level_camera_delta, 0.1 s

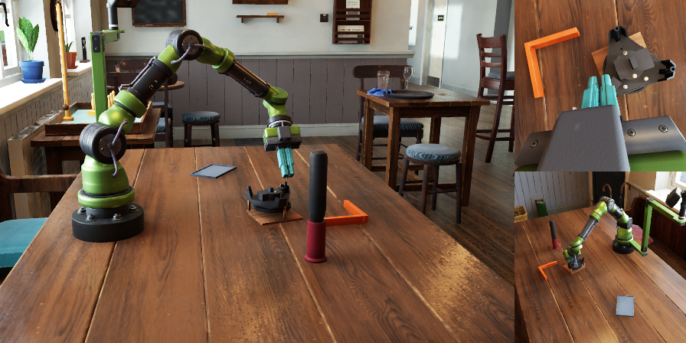R 81 383 1429, 14 81 -57, -98 5 -17, 6. Camera 489, 0 26 97, 100 0 0

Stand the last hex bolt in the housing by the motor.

R498502502490499499498
